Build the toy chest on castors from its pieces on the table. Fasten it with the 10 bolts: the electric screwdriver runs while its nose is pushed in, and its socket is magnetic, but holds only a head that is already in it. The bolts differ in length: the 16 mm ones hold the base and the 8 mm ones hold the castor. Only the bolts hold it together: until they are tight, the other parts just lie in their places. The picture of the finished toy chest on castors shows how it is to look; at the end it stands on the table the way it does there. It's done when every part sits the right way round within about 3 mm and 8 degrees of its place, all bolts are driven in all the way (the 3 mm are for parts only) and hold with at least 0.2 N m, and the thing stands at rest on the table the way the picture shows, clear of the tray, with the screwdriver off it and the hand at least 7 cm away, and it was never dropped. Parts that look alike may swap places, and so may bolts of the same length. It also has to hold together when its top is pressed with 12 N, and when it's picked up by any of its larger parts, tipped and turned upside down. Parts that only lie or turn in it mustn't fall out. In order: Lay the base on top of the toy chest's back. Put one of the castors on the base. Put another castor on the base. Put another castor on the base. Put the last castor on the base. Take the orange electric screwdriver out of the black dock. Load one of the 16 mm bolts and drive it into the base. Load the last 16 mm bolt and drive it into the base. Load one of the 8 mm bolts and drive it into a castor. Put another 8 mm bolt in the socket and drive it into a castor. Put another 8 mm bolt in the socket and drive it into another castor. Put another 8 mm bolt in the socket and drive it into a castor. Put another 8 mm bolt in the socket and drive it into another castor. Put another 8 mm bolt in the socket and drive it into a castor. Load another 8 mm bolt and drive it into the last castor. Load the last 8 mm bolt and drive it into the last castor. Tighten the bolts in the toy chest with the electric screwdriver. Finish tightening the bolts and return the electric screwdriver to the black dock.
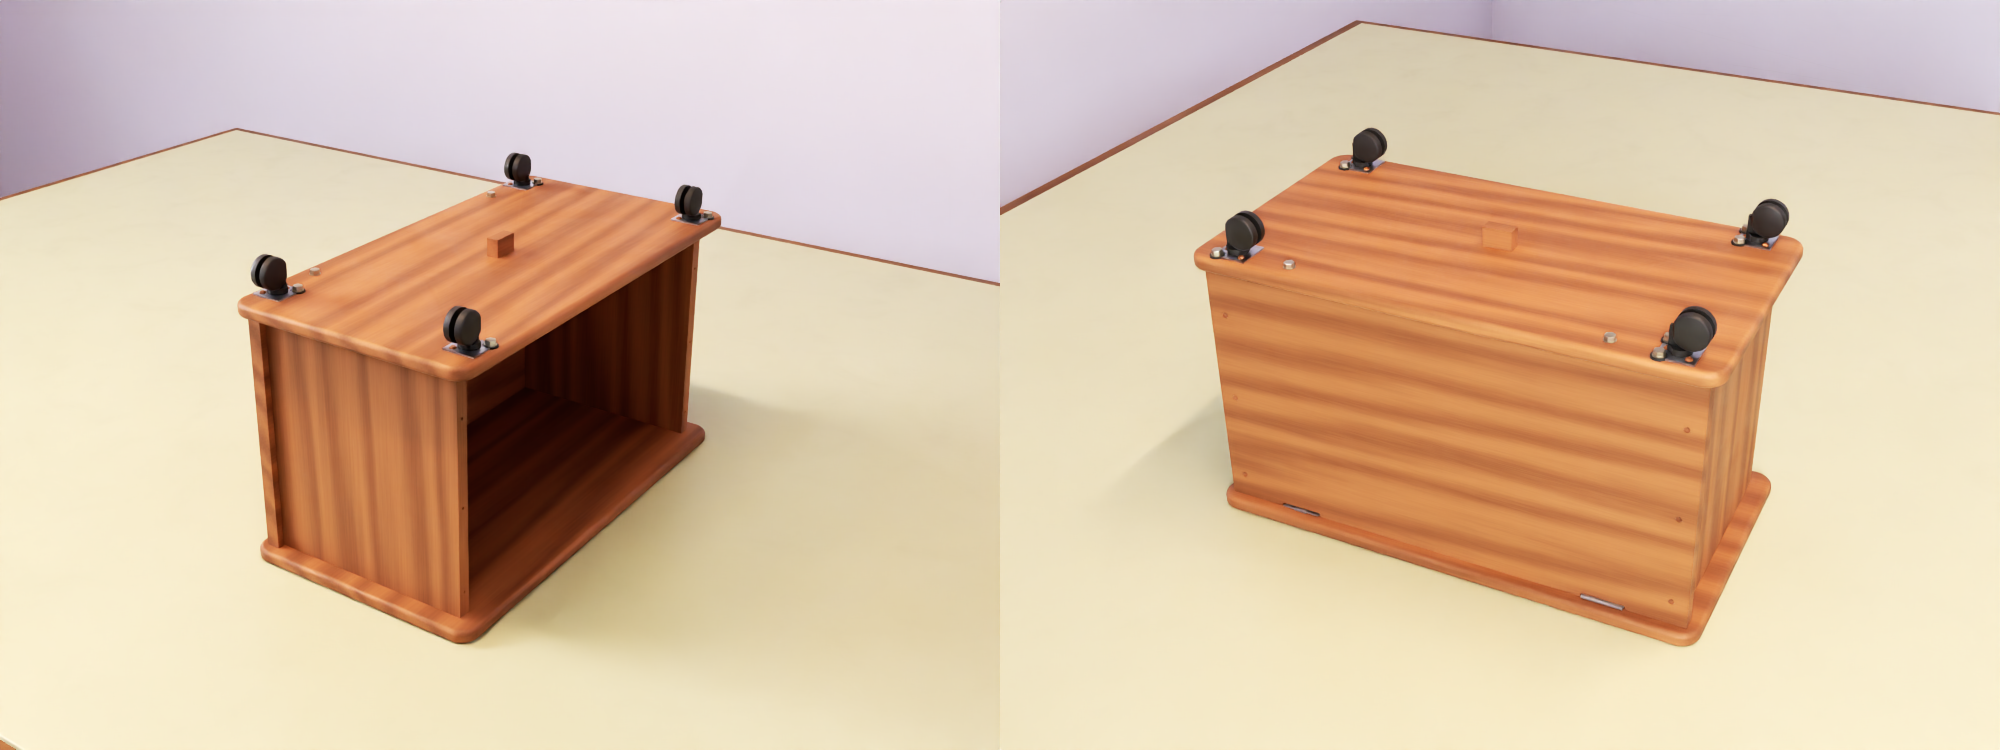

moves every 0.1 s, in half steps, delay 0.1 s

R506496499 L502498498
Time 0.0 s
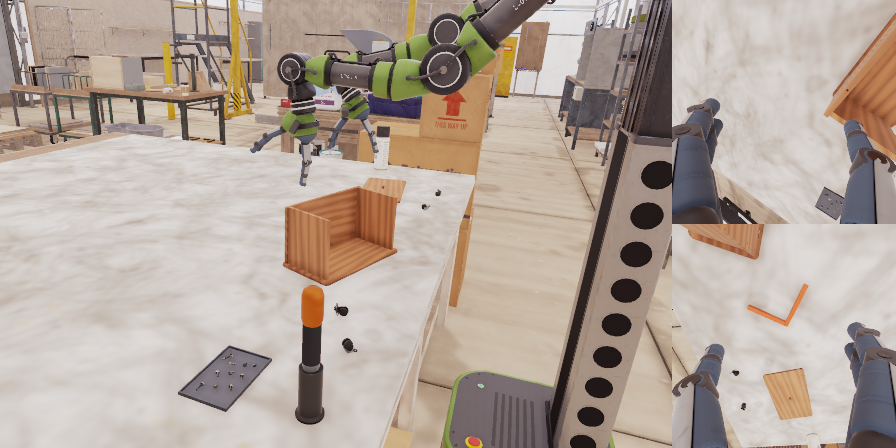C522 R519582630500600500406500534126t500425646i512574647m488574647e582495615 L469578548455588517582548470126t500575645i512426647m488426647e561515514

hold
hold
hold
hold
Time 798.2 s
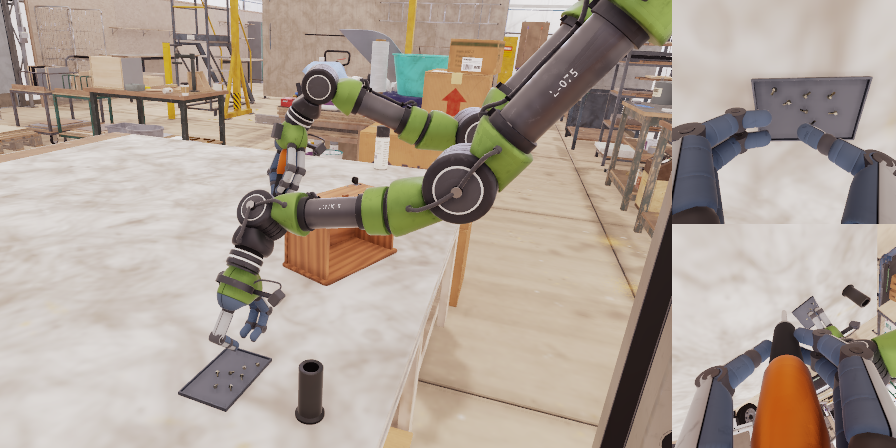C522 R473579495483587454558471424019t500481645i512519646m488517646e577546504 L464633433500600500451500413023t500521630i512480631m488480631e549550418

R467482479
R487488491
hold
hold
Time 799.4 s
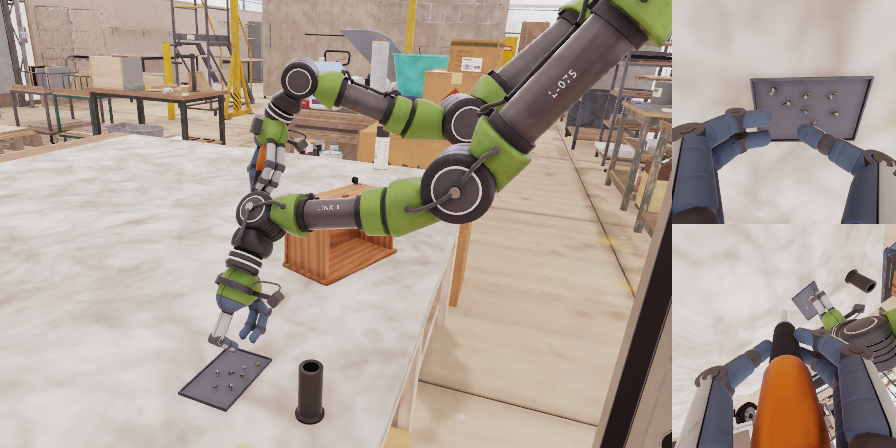C522 R465577490483587454558472424019t500482645i512519646m488517646e570540502 L464634433500600500451501413023t500521630i512480631m488480631e549550418

R502530500 L502532500e496534501
R502516500 L502518500
hold
L504498499
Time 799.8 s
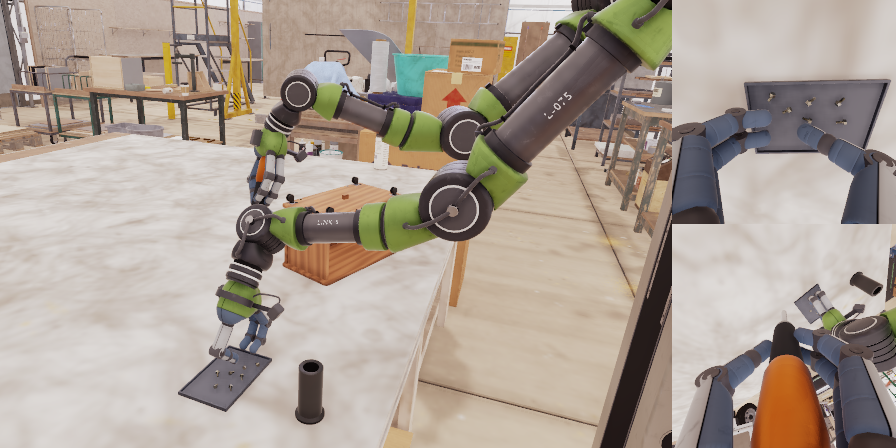C522 R464582490483587454558472424019t500482645i512519646m488517646e569546502 L463640433500600500451501413023t500521630i512480631m488480631e549557418

hold
hold
hold
hold
hold
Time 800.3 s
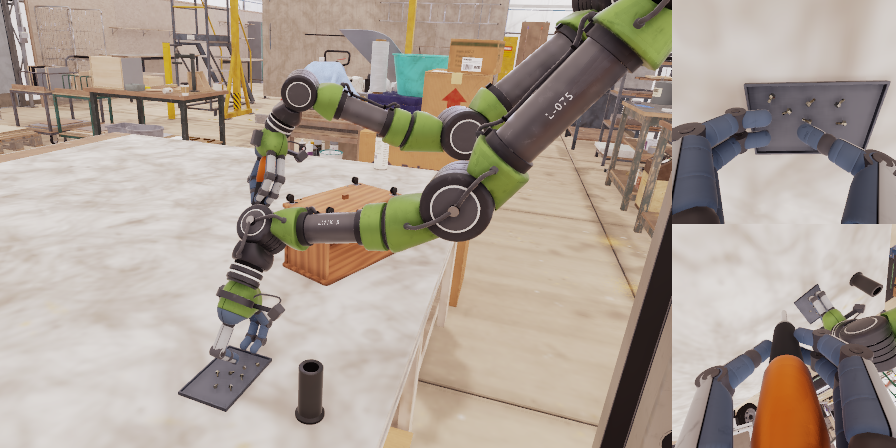C522 R464582490483587454558472424019t500482645i512519646m488517646e569546502 L464640433500600500451501413023t500521630i512480631m488480631e549557418

hold
hold
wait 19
L502500500t500495500i500505500m500506500
L502504500500502500500
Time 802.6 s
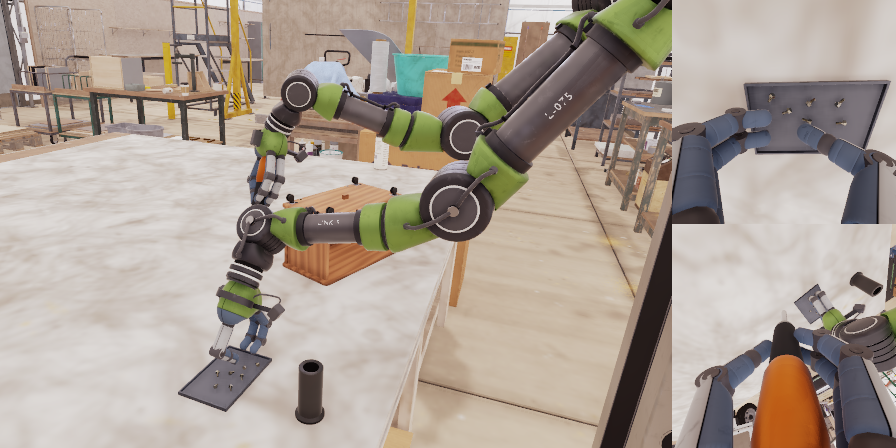C522 R464582490483587454558472424019t500482645i512519646m488517646e569546502 L464640433500600500451501413023t500521630i512480631m488481631e549557418

L502508500500504500500t500495500i500505500
L504510501500506502500t500498499i500501499m500501499
L504512501500506502500t500496498i500503499m500503498
L504512501t500495497i500504498m500505498
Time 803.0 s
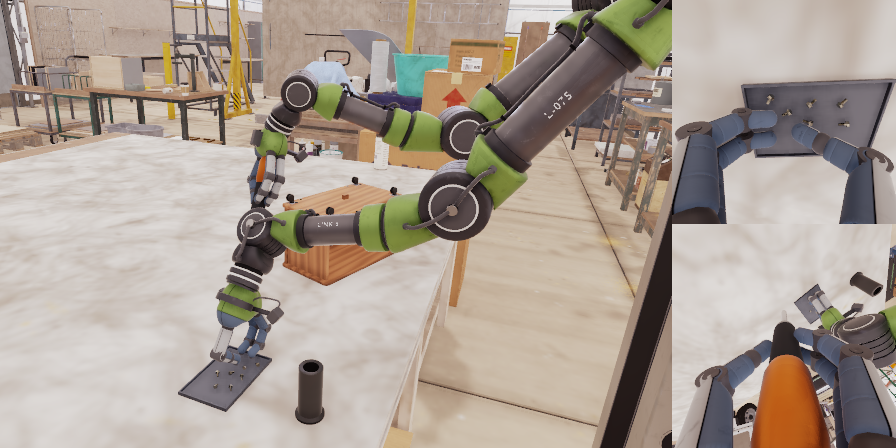C522 R464582490483587454558472424019t500482645i512519646m488517646e569546502 L464641433500600500449500414013t500516629i512485630m488486631e549557418

L502510502t500495498
L502508500i500503499
L502508500t500503502i500499501m500497501
L502508498i500498502
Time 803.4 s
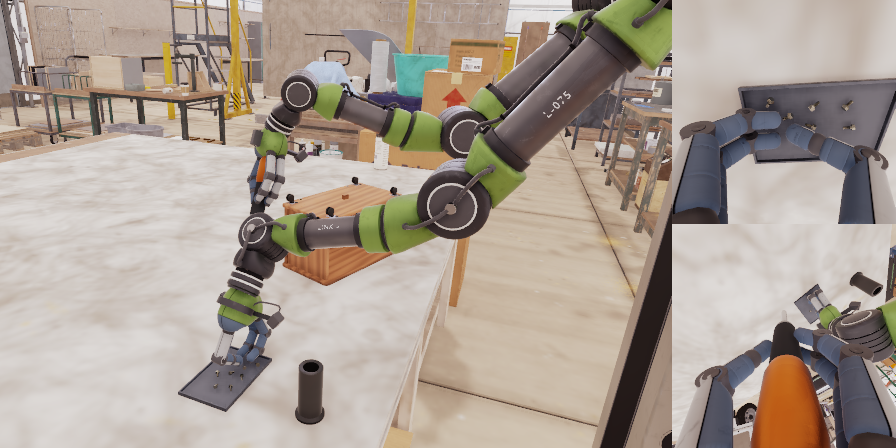C522 R464582490483587454558472424019t500482645i512519646m488517646e569546502 L464644433500600500448500415003t500511627i512489629m488490629e548556418

L504508499t500503502
L504506499m500499501
hold
L504496501
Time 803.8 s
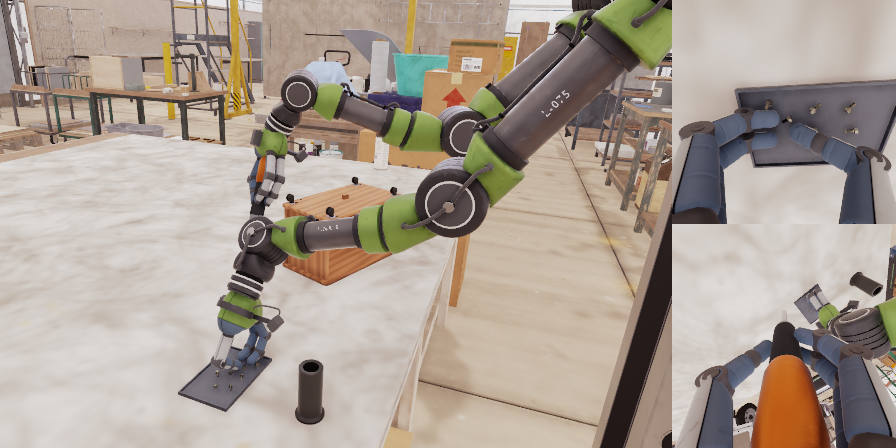C522 R464582490483587454558472424019t500482645i512519646m488517646e569546502 L463645433500600500448500415009t500514629i512487631m488487630e548556418

hold
Lt500501501
Lt500500501
hold
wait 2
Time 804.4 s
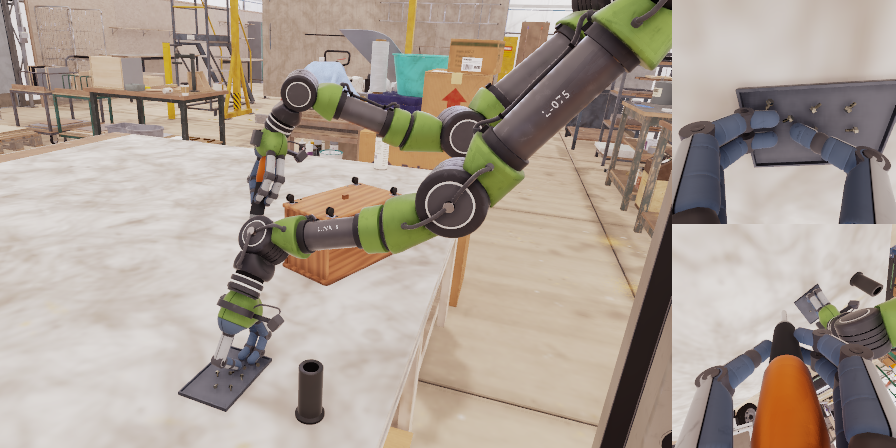C522 R464582490483587454558472424019t500482645i512519646m488517646e569546502 L464645433500600500448500415010t500514630i512487631m488487631e548556418

Lt500499499i500501499
L502500500t500497498i500502499m500502499
Lt500495497i500503498m500504498
Li500504498
Lt500496498i500503499m500503499
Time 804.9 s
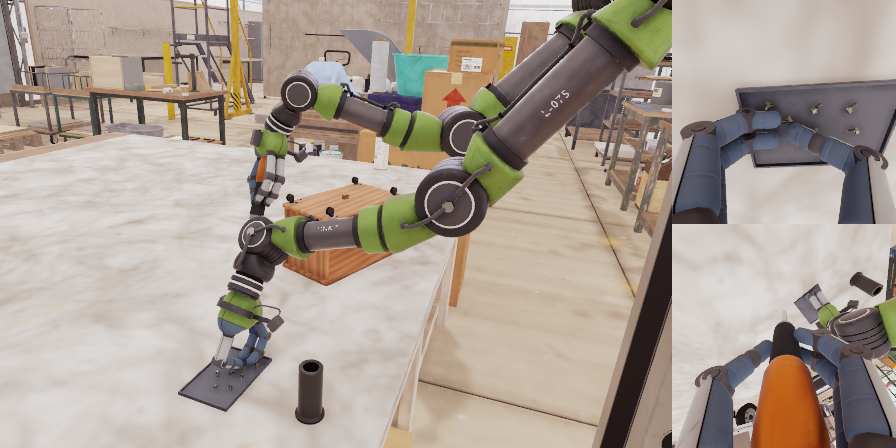C522 R464582490483587454558472424019t500482645i512519646m488517646e569546502 L463645433500600500448500415004t500510627i512489629m488489629e547556418

hold
L504498499t500498500i500502500m500502500
L504500499
hold
L502500500t500499500i500502500m500502500
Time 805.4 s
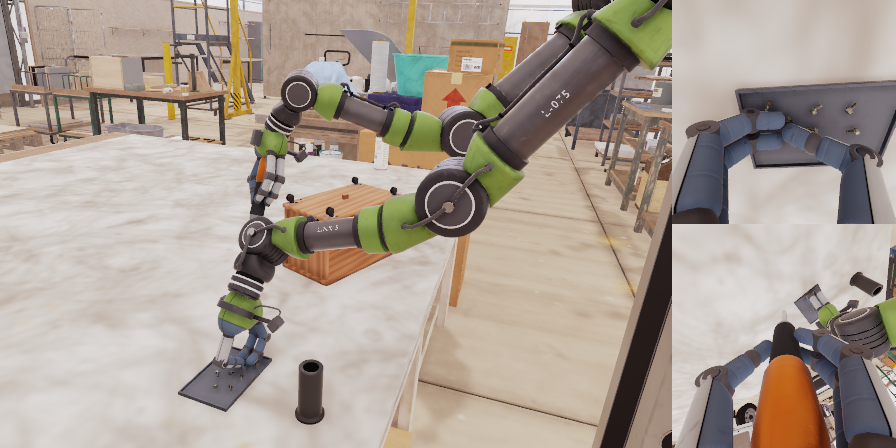C522 R464582490483587454558472424019t500482645i512519646m488517646e569546502 L464645433500600500448500415000t500507627i512492629m488492629e548556418

L502500500t500498500
Ri500482493 L502500500
Lt500498500i500502500m500502500
hold
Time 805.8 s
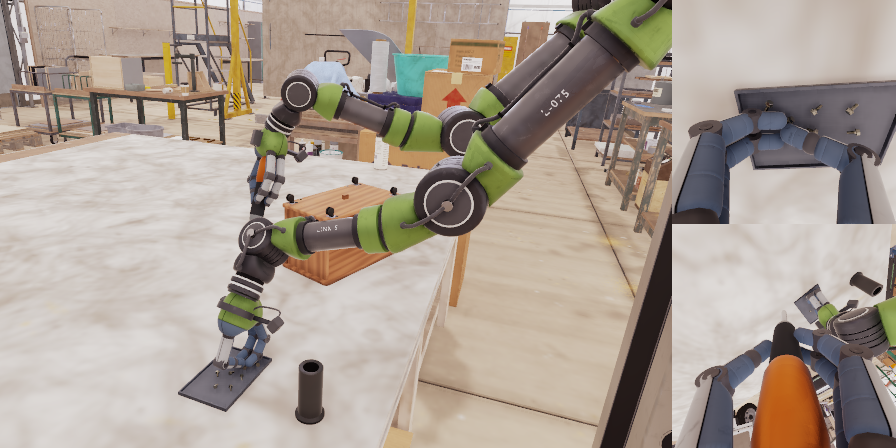C522 R464582490483587454558472424019t500481645i512518646m488517646e569546502 L464646433500600500448500415000t500505626i512494629m488494629e547555418

hold
Lt500498500i500502500m500502500
hold
hold
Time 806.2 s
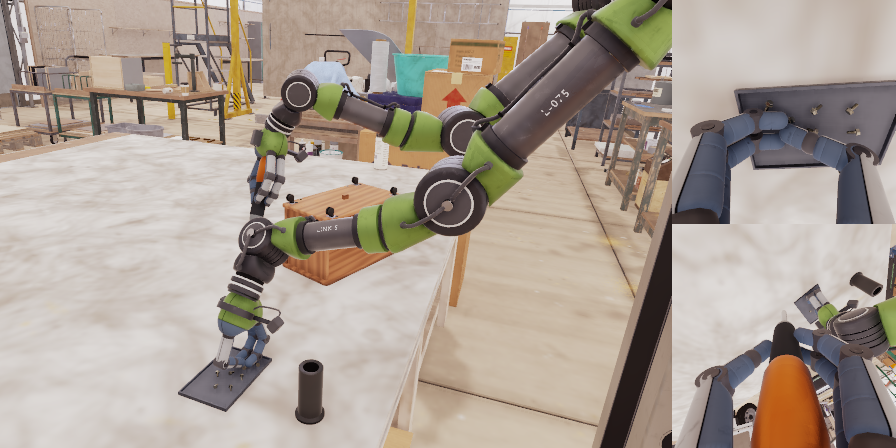C522 R464582490483587454558472424019t500481645i512518646m488517646e569546502 L464646433500600500448500415000t500504627i512495629m488495629e547555419

Li500502499m500502499
Lt500498499
hold
Lt500499500i500502500m500502500
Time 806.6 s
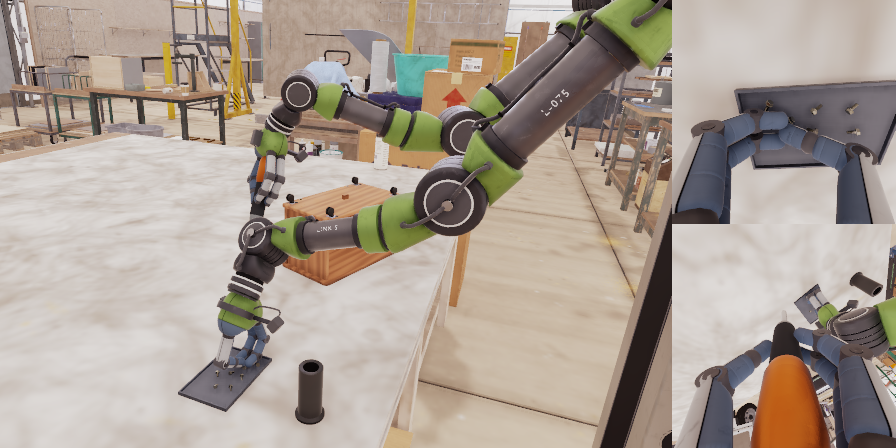C522 R464582490483587454558472424019t500481645i512518646m488517646e569546502 L464646433500600500448500415000t500504627i512495629m488495629e547555419

L504490499
L504482499m500501500
L502474498
L502472498m500502499
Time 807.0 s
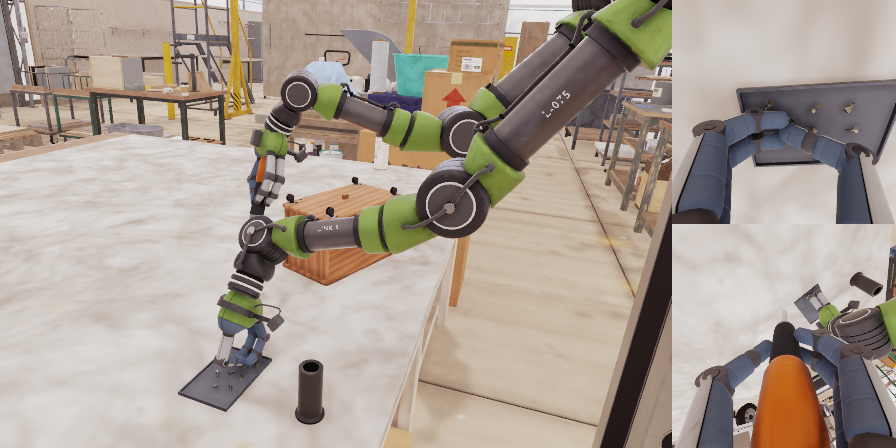C522 R464582490483587454558472424019t500481645i512518646m488517646e569546502 L464644433500600500448500415000t500504627i512495630m488495630e548556418

L502470498
L504474501
L502482500
hold
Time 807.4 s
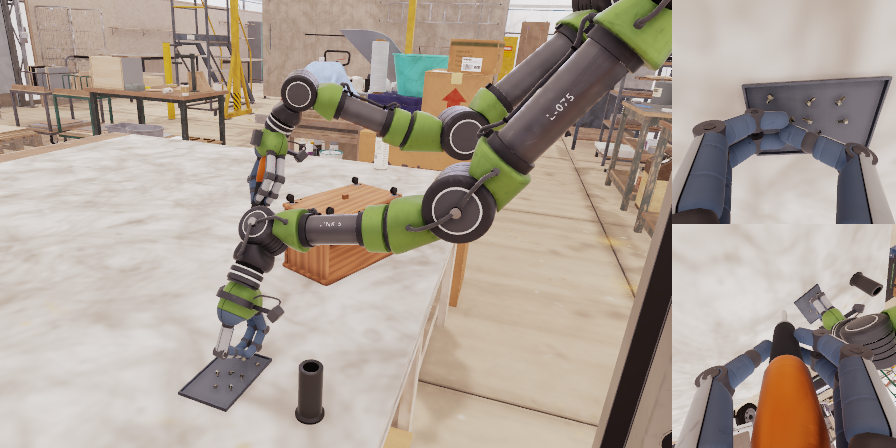C522 R464582490483587454558472424019t500481645i512518646m488517646e569546502 L464640433500600500448500415000t500505627i512495630m488496630e550557417

hold
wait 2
Lt500499500
hold
hold
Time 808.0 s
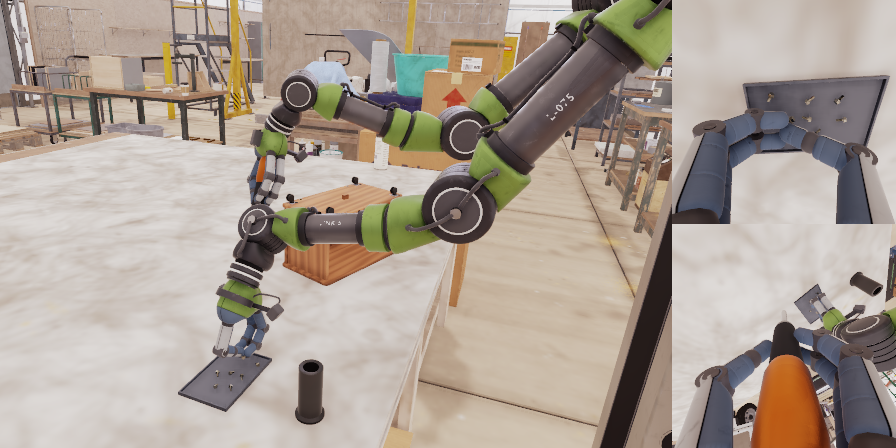C522 R464582490483587454558472424019t500481645i512518646m488517646e569546502 L463639433500600500448500415000t500505628i512495630m488496630e550558417

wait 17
L504496501
L504490501
L502484502500498500500
L496476509498480502500
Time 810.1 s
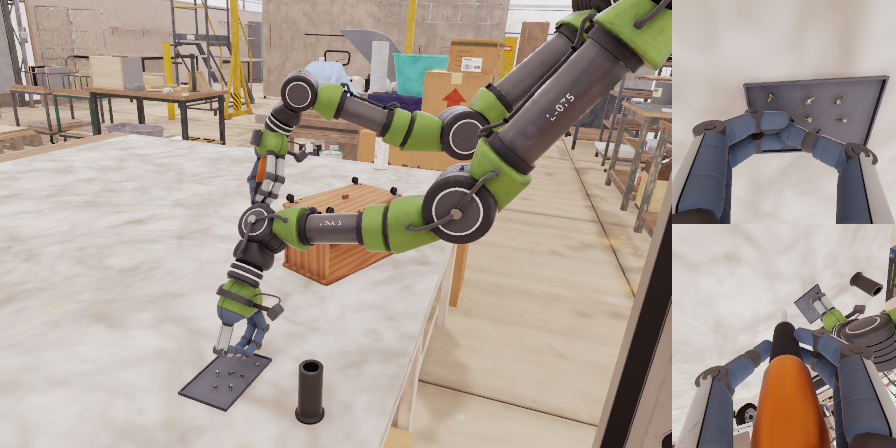C522 R464582490483587454558472424019t500481645i512518646m488517646e569546502 L464639433500600500448500415000t500505628i512495630m488496630e550558417

L490470520497456506500
L486468528508436510500
L488468532524428513500
L495470527550436518500
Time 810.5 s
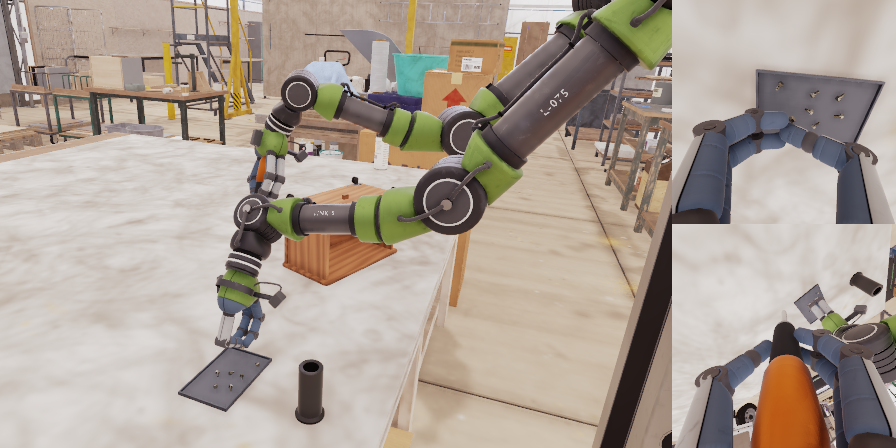C522 R464582490483587454558472424019t500481645i512518646m488517646e569546502 L462635436497600500466499406000t500505628i512495630m488496630e546555420

L504470521569450524500
L511472514582462528500
L514470513588470529500
L511470516591468526500
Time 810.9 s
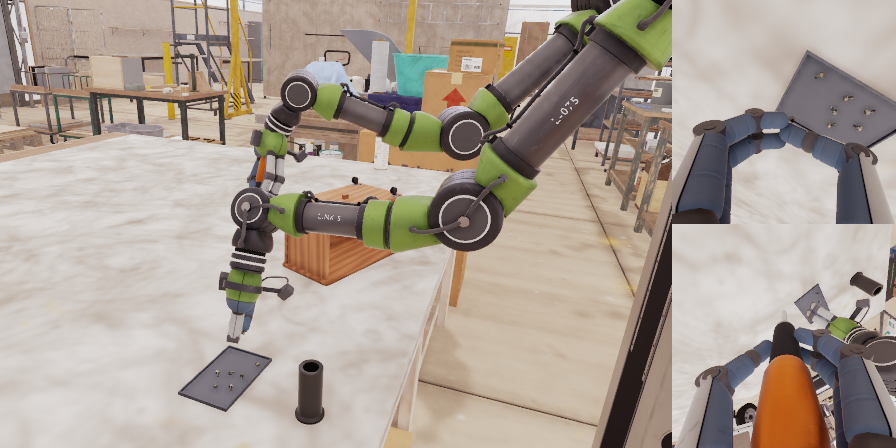C522 R464582490483587454558472424019t500481645i512518646m488517646e570546502 L461630441481593531496531405000t500505628i512495630m488496630e554561413

L508474520588462519500t500498499
L506476524585452504500
L503480527581446491500
L500480531580444479500
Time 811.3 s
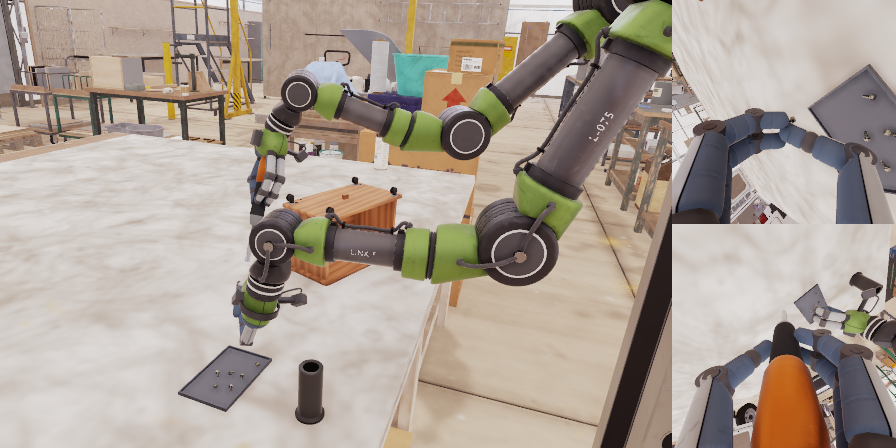C522 R464582490483587454558472424019t500481645i512518646m488517646e569546502 L462626445461565566509574433000t500504628i512495630m488496630e567567404

L500484533577444472500
L499484535574446465500
L499486535573448459500
L501488535572450455500
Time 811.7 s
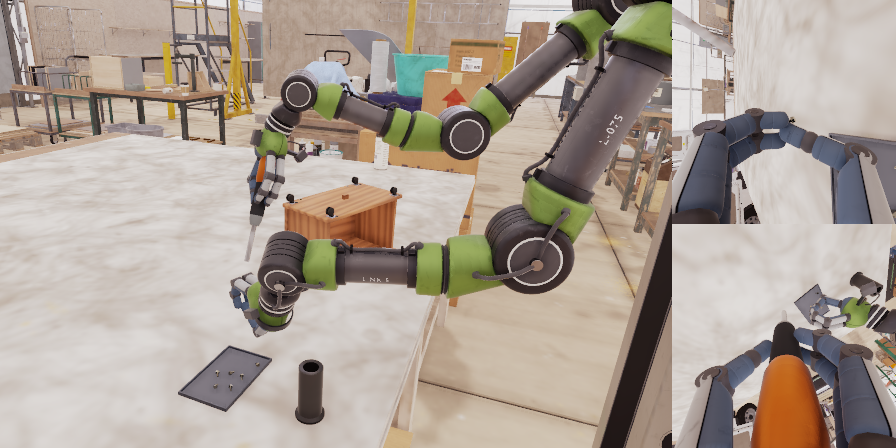C522 R464582490483587454558472424019t500481645i512518646m488517646e569546502 L461622450445540573538590479000t500504628i512495630m488496630e570568402

L499492535571452451500
L501494535570454446500
L503498535566458444500
L504498533562464435500
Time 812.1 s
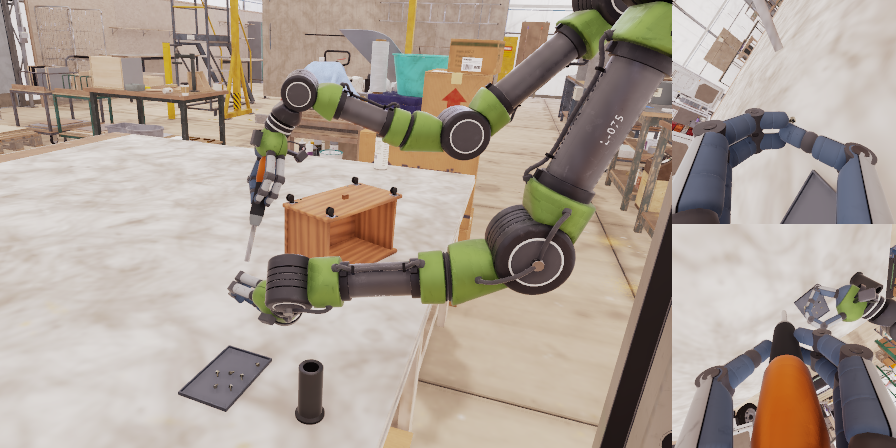C522 R464582490483587454558472424019t500481645i512518646m488517646e569546502 L461621456433528569561574530000t500504628i512495630m488496630e570568402

L502498531557472428500
L501494529550484420500
Rt500520492 L499494524547494415500
L500494522545498413500
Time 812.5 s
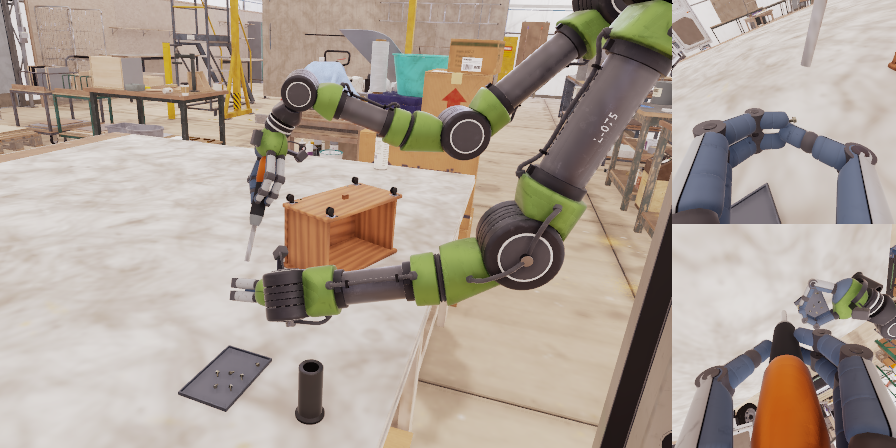C522 R464582490483587454558472424019t500481645i512518646m488517646e569546502 L461621462433534566574528561000t500504628i512495630m488496630e566567403

L498496522545496415500
L499502528546478430500
L504496501500500500500
L508498491
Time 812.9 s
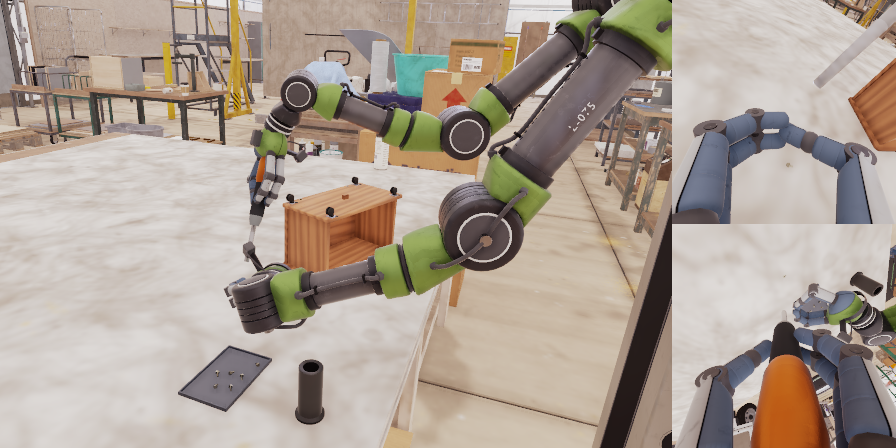C522 R464582490483587454558472424019t500481645i512518646m488517646e569546502 L460621466450544574572474564000t500504628i512496630m488496630e552561404

hold
hold
hold
hold
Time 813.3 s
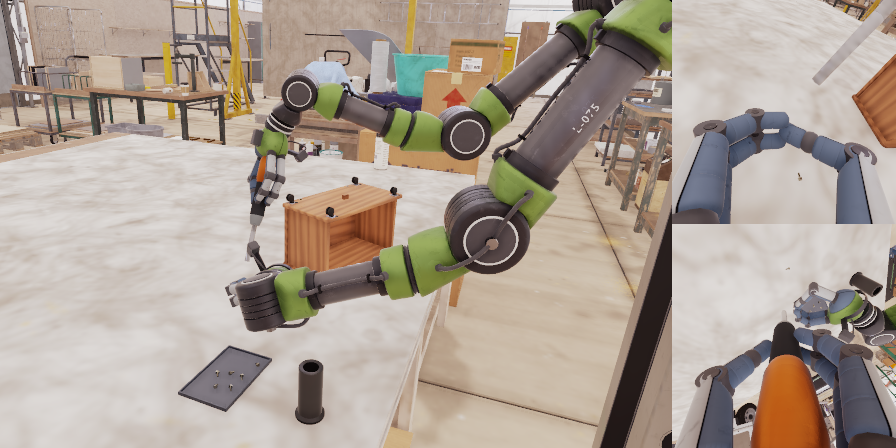C522 R465582490483587454558472424019t500481645i512518646m488517646e569546502 L461621464447543573576486563000t500504628i512496630m488496630e555562403

hold
hold
hold
hold
